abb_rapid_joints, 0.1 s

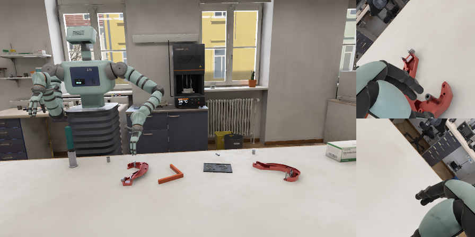R joints 24 -9 -7 126 45 -146 64, 424 -133 320, 0 0 -100, 100 0 0, 81, tips 13 -10 103, 18 89 104, 3 89 105. L joints 17 61 -46 94 38 -41 61, 439 354 79, 2 -3 -100, -100 3 -2, 29, tips 12 -19 105, 18 -60 106, 3 -60 106. Torso joints 373. Base. Camera 1560 548 515, -97 5 -22, 6 100 -3
T_ROB_R: MoveAbsJ [24.2,-8.6,-7.1,126.2,44.5,-146.3,64.5], vmax, fine, tool0;
T_ROB_R: g_MoveTo 80.6;
T_ROB_R: Set_thumb [12.6,-10.3,103.3];
T_ROB_R: Set_index [17.8,89.0,104.3];
T_ROB_R: Set_middle [3.4,89.5,105.3];
T_ROB_L: MoveAbsJ [16.9,60.6,-46.1,94.4,37.6,-41.2,61.0], vmax, fine, tool0;
T_ROB_L: g_MoveTo 29.0;
T_ROB_L: Set_thumb [12.4,-18.5,104.6];
T_ROB_L: Set_index [18.2,-60.1,105.9];
T_ROB_L: Set_middle [3.4,-60.2,105.5];
Set_torso [372.8];
Set_base [0.0,0.0,0.0];

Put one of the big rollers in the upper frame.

T_ROB_R: MoveAbsJ [24.2,-8.5,-7.1,126.2,44.5,-146.3,64.5], vmax, fine, tool0;
T_ROB_L: MoveAbsJ [17.4,60.2,-49.6,98.8,37.2,-40.5,55.8], vmax, fine, tool0;
T_ROB_L: g_MoveTo 29.4;
T_ROB_L: Set_thumb [12.5,-18.2,104.6];
T_ROB_L: Set_index [18.2,-60.2,105.9];
T_ROB_L: Set_middle [3.4,-60.4,105.5];
Set_base [-0.1,-0.2,0.0];
